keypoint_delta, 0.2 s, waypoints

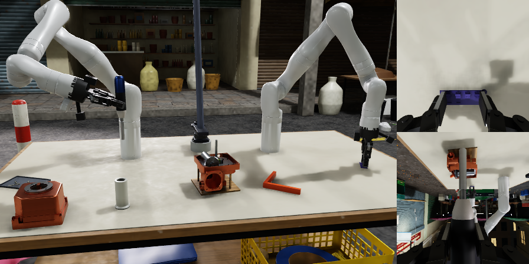R -264 197 1126, 93 34 14, -14 0 99, 32. L 705 485 1391, 0 100 0, -34 0 -94, 48. Camera 513, 0 25 97, 100 0 0

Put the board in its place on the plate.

R500499500495501531504501469 L496483498503500509498500491
